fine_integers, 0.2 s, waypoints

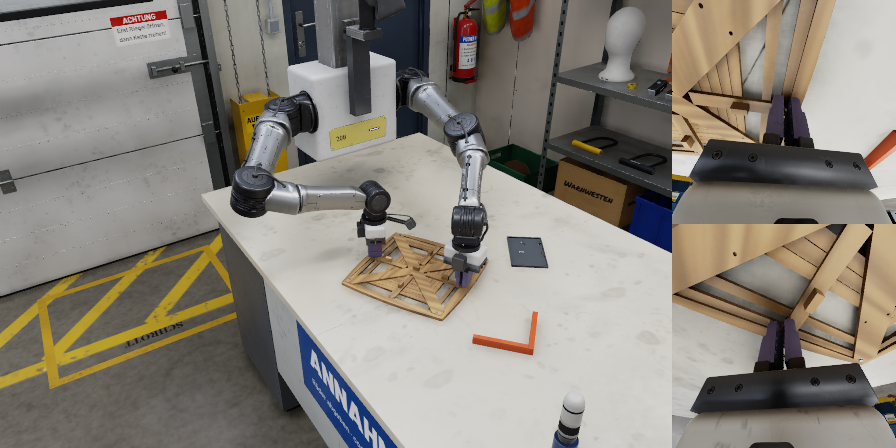R 408 -154 27, -1 0 -100, 88 -47 0, 6. L 650 -38 27, 0 0 -100, 90 43 0, 6. Base. Camera 1524 -852 896, -77 40 -51, 49 87 -6
40794,-15374,2725,26915,16197,-123,634,65012,-3772,2716,16772,26559,41,626,0,0,0

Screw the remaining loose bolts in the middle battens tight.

40795,-15373,2709,26914,16198,-123,625,65013,-3771,2716,16769,26562,30,601,-4,-2,0
